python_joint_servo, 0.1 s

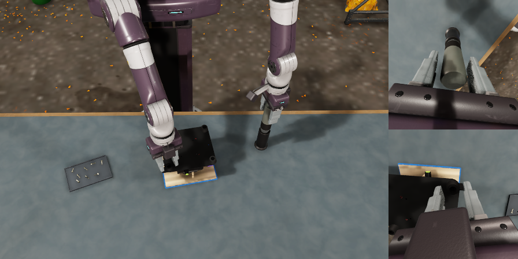R joints -25 76 17 43 0 38 0, 561 41 136, 10 4 -99, 41 -91 0, 36. L joints 27 52 15 97 0 16 81, 409 367 185, -1 0 -100, -95 -30 1, 52. Torso joints 869. Base. Camera 1145 117 1101, -59 1 -81, 2 100 -1
right.servo_j([-0.429, 1.318, 0.298, 0.759, -0.006, 0.656, 0.003])
right.gripper.move(0.036)
left.servo_j([0.470, 0.910, 0.258, 1.701, -0.008, 0.280, 1.414])
left.gripper.move(0.052)
torso.move(0.869)
base.move(0.000, 0.000, 0.000)

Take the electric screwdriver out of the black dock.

right.servo_j([-0.397, 1.197, 0.342, 0.854, 0.023, 0.654, 0.015])
left.servo_j([0.470, 0.962, 0.272, 1.666, -0.012, 0.243, 1.418])
